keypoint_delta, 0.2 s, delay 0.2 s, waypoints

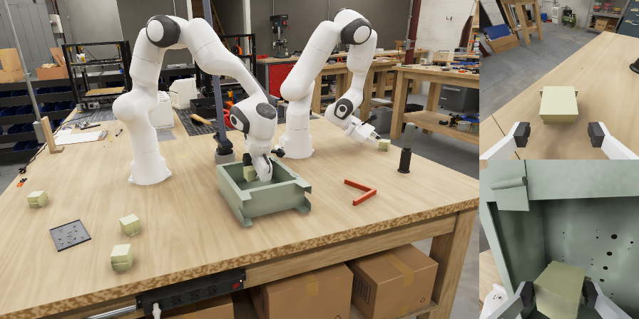R 34 489 1119, -14 90 40, 30 43 -85, 55. L 654 532 1516, 75 44 -50, -55 0 -84, 68. Camera 582, -2 37 93, 100 5 0

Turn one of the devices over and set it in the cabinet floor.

R502527497501502496498498504 L500500499499499501500499501
